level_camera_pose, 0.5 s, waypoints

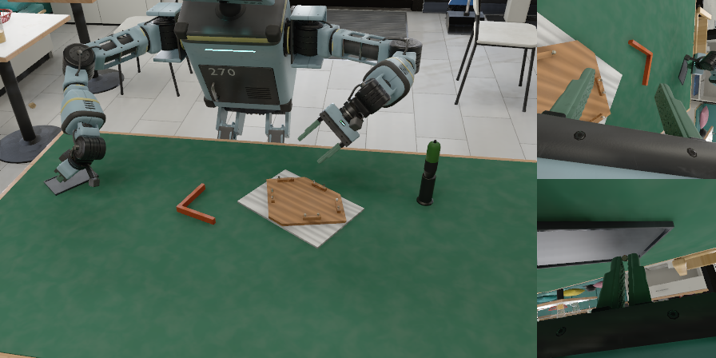R -691 958 1370, -67 69 29, -41 -1 -91, 6. L 89 768 1199, -76 61 -19, -64 -67 38, 69. Base. Camera 1752, -2 59 81, 100 4 0
R327739592433569529459499409006 L522692550424561481436433538069 B500500500

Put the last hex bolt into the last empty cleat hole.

R376732591458590511451488414000
